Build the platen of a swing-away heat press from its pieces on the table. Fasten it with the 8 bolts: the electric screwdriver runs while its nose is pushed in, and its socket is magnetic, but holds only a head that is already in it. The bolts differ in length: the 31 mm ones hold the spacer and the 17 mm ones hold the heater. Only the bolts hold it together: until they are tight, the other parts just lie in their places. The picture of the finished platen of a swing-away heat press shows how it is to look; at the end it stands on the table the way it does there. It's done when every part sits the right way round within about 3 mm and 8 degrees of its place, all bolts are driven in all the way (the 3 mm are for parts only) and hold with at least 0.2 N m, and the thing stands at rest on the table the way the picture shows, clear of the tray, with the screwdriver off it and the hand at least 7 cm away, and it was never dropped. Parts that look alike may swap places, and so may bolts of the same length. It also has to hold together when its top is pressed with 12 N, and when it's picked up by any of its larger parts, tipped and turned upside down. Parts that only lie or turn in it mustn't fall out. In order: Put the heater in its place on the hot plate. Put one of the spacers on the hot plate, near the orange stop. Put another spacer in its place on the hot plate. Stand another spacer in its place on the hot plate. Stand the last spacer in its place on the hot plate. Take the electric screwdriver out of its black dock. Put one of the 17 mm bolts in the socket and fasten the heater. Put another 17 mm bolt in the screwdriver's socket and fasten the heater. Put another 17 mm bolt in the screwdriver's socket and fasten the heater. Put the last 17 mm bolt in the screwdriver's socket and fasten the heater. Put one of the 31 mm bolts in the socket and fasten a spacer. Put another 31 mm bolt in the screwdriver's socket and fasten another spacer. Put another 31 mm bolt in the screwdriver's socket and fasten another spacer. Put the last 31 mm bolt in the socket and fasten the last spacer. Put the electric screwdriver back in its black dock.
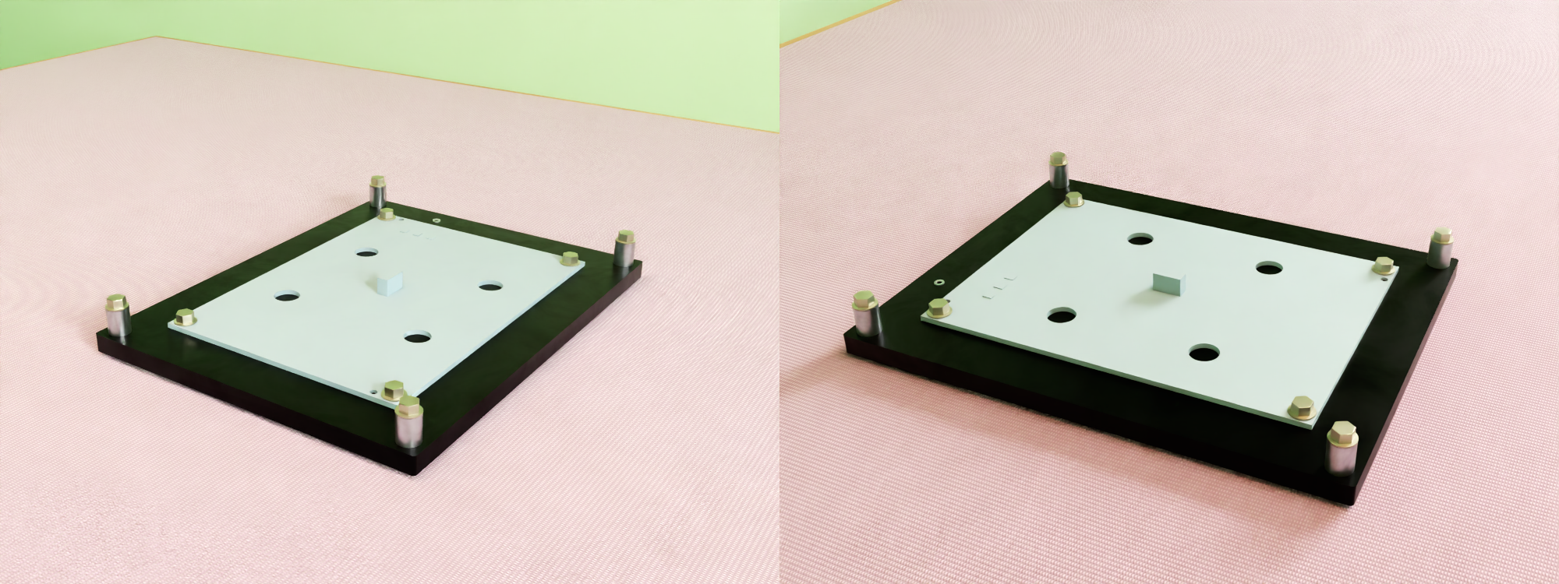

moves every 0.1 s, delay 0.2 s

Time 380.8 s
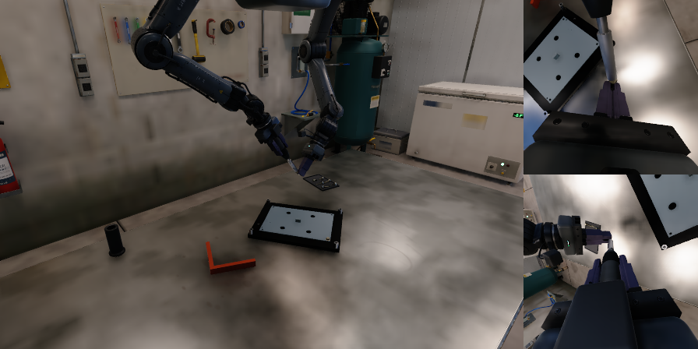C523 R519596527550583526449552432032e426503473 L538625535450579465474525593005e554510603

R501501501483474492500 L499499498503498503500
R501501500481468491500 L499499498503498503500
R501501500480466491500 L499499499503497502500
R500501501480466491500 L498498500503497502500
R500501501480466490500e512504485 L498498501503497502500
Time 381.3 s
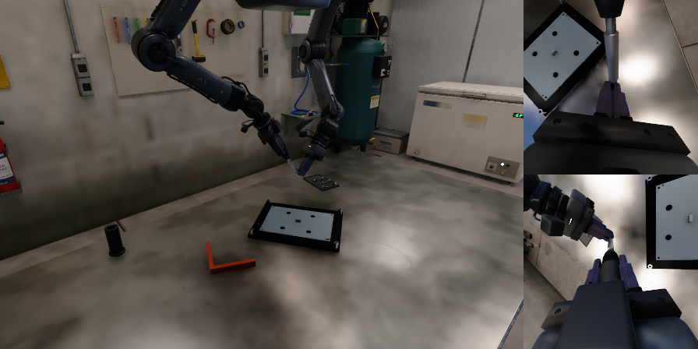C523 R519596527551583525484537408032e428503469 L538625534449580467470519593005e553510601

R500501500482470491500 L499498500502498502500
R500501500486476493500 L499499500502499502500
R500501501495491498500 L500499501502499502500
R501500501506509503500 L500499500501498501500
R500501501513521507500 L500499500501498501500
